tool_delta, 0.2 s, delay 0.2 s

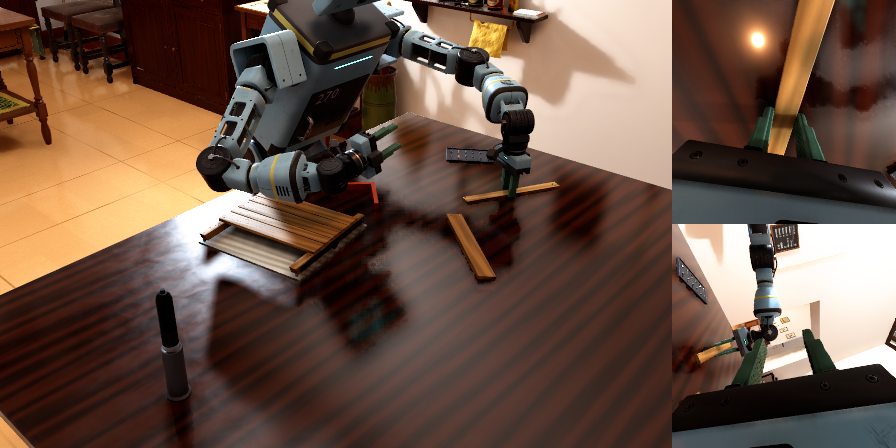R 147 693 1650, 76 -25 59, -20 -97 -15, 48. L 495 906 1761, 0 100 0, -32 0 95, 28. Base. Camera 920, 0 50 87, 100 0 0

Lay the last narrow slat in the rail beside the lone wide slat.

L500500483500500500494 B500500500
